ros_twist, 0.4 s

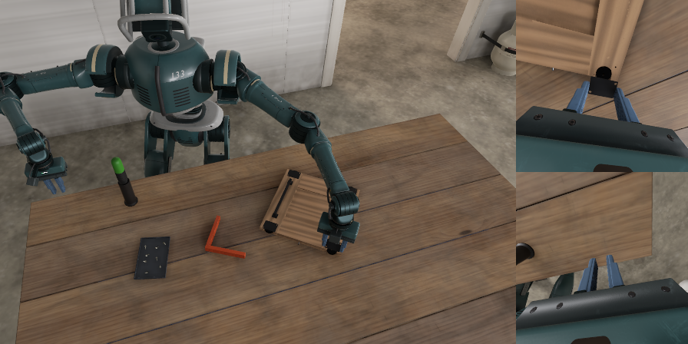R 390 -331 863, 0 0 -100, 35 -94 -1, 18. L 509 587 823, -2 0 -100, 30 95 0, 45. Base. Camera 1171 401 1847, -68 -5 -73, -8 100 0

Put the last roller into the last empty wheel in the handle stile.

right_twist: {linear: {x: 0.000, y: 0.000, z: 0.000}, angular: {x: 0.00, y: 0.00, z: 0.00}}
right_gripper: {position: 0.018}
left_twist: {linear: {x: 0.014, y: -0.006, z: -0.017}, angular: {x: -0.01, y: -0.03, z: 0.00}}
left_gripper: {position: 0.034}
cmd_vel: {linear: {x: 0.000, y: 0.000}, angular: {z: 0.000}}
